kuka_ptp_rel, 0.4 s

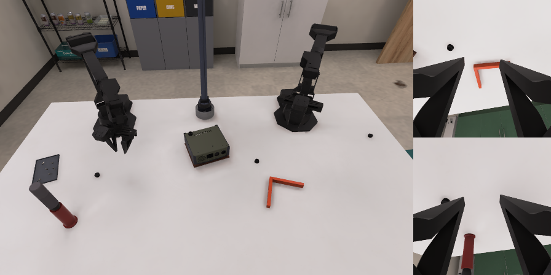R joints 33 -12 129 -18 53 60, 339 -350 102, 29 -10 -95, 30 95 -1, 40. L joints 26 -26 123 0 68 -1, 304 349 187, 23 -11 -97, 45 89 0, 40. Camera 974 6 810, -70 0 -71, 2 100 -2

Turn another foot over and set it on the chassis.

R: PTP_REL {A1 -14.11, A2 5.24, A3 0.67, A4 -5.21, A5 -3.94, A6 13.30}
